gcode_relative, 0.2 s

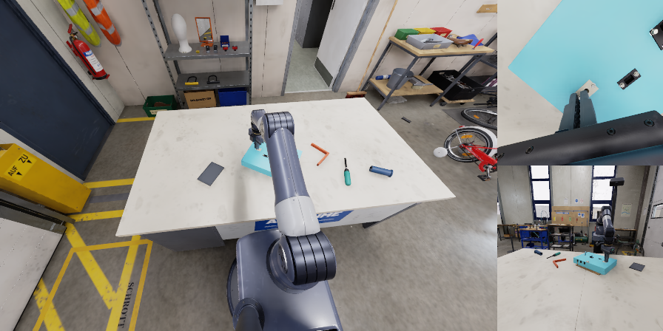R 700 24 84, -1 0 -100, -85 -53 0, 5. Base. Head -6 54. Camera 15 146 843, 58 -6 -81, -10 -99 0

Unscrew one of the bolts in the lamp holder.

G91 G1 X0.0 Y0.2 Z-1.0 A-0.2 B0.0 C0.0 S19.6
